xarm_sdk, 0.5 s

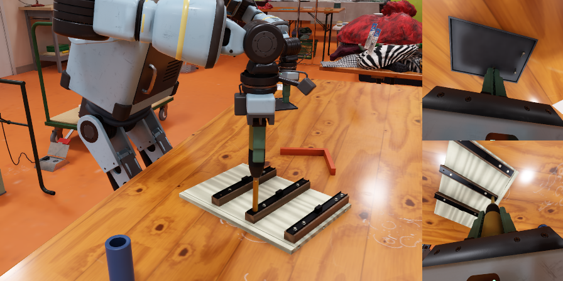R 513 -416 159, 0 0 -100, 37 -93 0, 32. L 353 446 15, 0 0 -100, -60 80 0, 2. Base. Camera 731 -1110 471, -38 85 -37, 91 41 -2
right.set_servo_cartesian([512.9, -415.7, 159.1, 179.9, -0.1, 21.8])
right.set_gripper_position(247)
left.set_servo_cartesian([352.6, 445.8, 15.2, -180.0, -0.1, -142.9])
left.set_gripper_position(13)
base.move(0.0, 0.0, 0.0)

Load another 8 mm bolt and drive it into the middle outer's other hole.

right.set_servo_cartesian([513.2, -416.9, 149.1, 179.9, -0.5, 21.7])
right.set_gripper_position(0)
left.set_servo_cartesian([353.5, 445.3, 15.0, -180.0, -0.2, -142.9])
left.set_gripper_position(2)
